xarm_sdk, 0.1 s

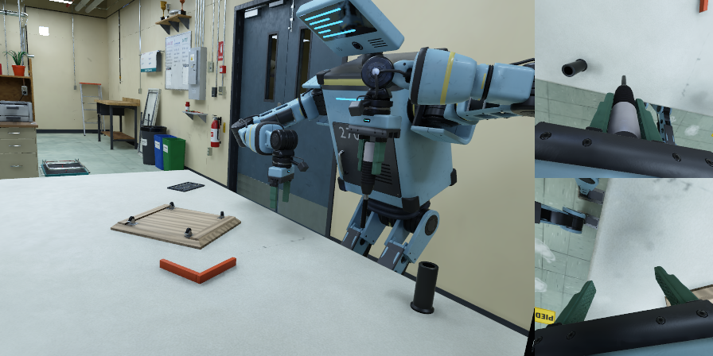R 322 -130 78, 0 0 -100, 86 51 0, 90. L 387 298 276, -1 0 -100, 0 -100 0, 31. Base. Camera 1069 898 419, -55 -81 -20, -84 55 6
right.set_servo_cartesian([322.3, -129.6, 77.7, 179.8, -0.1, 120.8])
right.set_gripper_position(698)
left.set_servo_cartesian([386.8, 298.0, 276.5, -179.9, 0.4, 0.1])
left.set_gripper_position(242)
base.move(0.0, 0.0, 0.0)

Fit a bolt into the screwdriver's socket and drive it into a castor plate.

right.set_servo_cartesian([322.7, -129.7, 77.6, 179.8, -0.1, 120.8])
left.set_servo_cartesian([387.3, 297.6, 277.2, -179.9, 0.3, 0.1])
left.set_gripper_position(3)
base.move(5.3, -29.7, 0.0)
